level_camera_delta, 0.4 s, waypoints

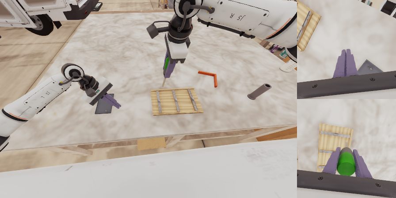R 86 310 371, -3 98 19, -9 -20 98, 37. L -173 482 286, 42 91 -2, -65 28 -71, 2. Base. Camera 547, 0 82 57, 100 0 0

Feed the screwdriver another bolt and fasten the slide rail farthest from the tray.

R423457496483500500490 L568479504544560464498 B500500500
